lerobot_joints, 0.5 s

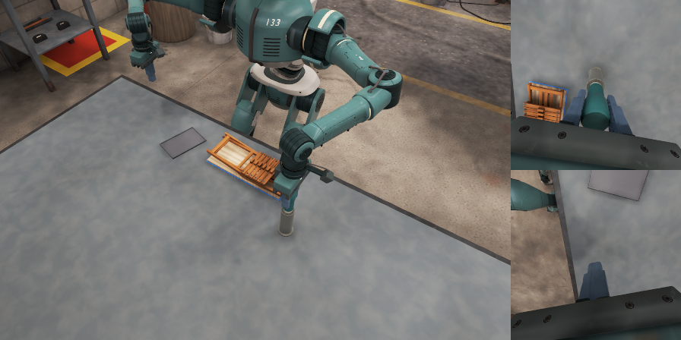R joints 104 76 -98 126 -84 92 -50, 349 -311 941, 0 0 -100, 99 17 0, 0. L joints 102 55 -105 78 -82 87 -68, 524 383 928, -1 0 -100, 100 1 -1, 34. Torso joints 340. Base. Camera 1038 621 1704, -53 -37 -76, -57 82 0
{"right_j1.pos": 104.2, "right_j2.pos": 76.4, "right_j3.pos": -98.4, "right_j4.pos": 126.0, "right_j5.pos": -84.1, "right_j6.pos": 92.4, "right_j7.pos": -50.4, "right_grip.pos": 0, "left_j1.pos": 102.1, "left_j2.pos": 55.1, "left_j3.pos": -104.7, "left_j4.pos": 77.7, "left_j5.pos": -82.4, "left_j6.pos": 86.9, "left_j7.pos": -68.5, "left_grip.pos": 31, "t1.pos": 339.9, "forward.pos": 0.0, "left.pos": 0.0, "turn_left.pos": 0.0}

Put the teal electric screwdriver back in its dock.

{"right_j1.pos": 104.2, "right_j2.pos": 76.4, "right_j3.pos": -98.4, "right_j4.pos": 126.0, "right_j5.pos": -84.1, "right_j6.pos": 92.4, "right_j7.pos": -50.4, "right_grip.pos": 0, "left_j1.pos": 102.0, "left_j2.pos": 55.2, "left_j3.pos": -104.8, "left_j4.pos": 77.8, "left_j5.pos": -82.5, "left_j6.pos": 86.8, "left_j7.pos": -68.5, "left_grip.pos": 55, "t1.pos": 339.9, "forward.pos": 0.1, "left.pos": 0.1, "turn_left.pos": 0.0}
